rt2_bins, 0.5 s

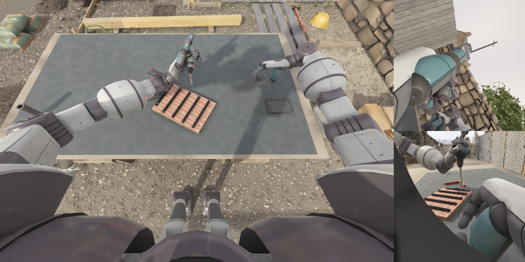R 637 -322 116, -50 44 -75, 34 89 29, 0, tips 24 44 133, 27 73 135, 8 55 93. L 641 -31 289, -26 -90 35, -97 24 -10, 0, tips 85 -117 98, 32 -46 83, 7 -42 72. Base. Head 0 68. Camera 129 0 726, 38 0 -93, 0 -100 0

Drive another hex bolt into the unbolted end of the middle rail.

0 108 75 113 102 92 188 255 128 128 128 128 128 128 128 128 128 125 132 110 133 130 128 255 128 128 128 128 128 128 128 128 128 128 128 128 128 128
